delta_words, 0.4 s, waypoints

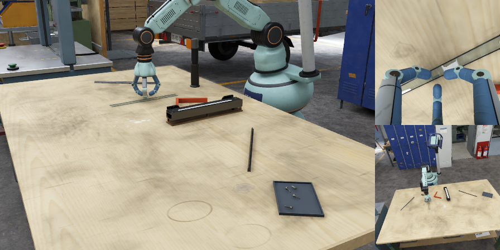R -181 471 1654, 0 100 0, 88 0 -48, 28, tips 0 -22 132, 19 11 133, -19 11 132. Base. Camera 489, 0 34 94, 100 1 0

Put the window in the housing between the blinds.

R right 1 down 20 tipaway 0 open 1t500500500i500500500m500500500 B500500500
